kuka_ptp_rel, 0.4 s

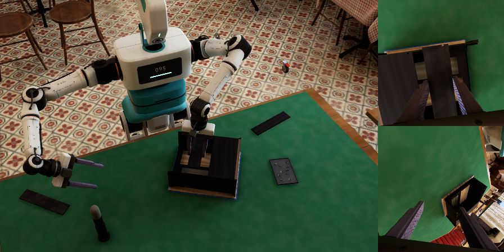R joints 98 78 -114 74 -30 83 -46, 430 -385 921, 5 80 -60, -50 54 68, 78. L joints 122 12 -127 90 -53 62 28, 469 43 928, 0 -6 -100, -51 -86 5, 52. Torso joints 326. Base. Camera 1451 -347 2160, -66 24 -71, 36 93 -2

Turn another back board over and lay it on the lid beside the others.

R: PTP_REL {A1 2.27, A2 1.75, A3 1.77, A4 -0.24, A5 -24.47, A6 -0.11, A7 -3.84}
R: GRIP(77.7)
L: PTP_REL {A1 -1.60, A2 -1.11, A3 -2.47, A4 1.60, A5 -3.33, A6 -3.33, A7 2.59}
L: GRIP(41.8)
SET_torso({t1 6.7})
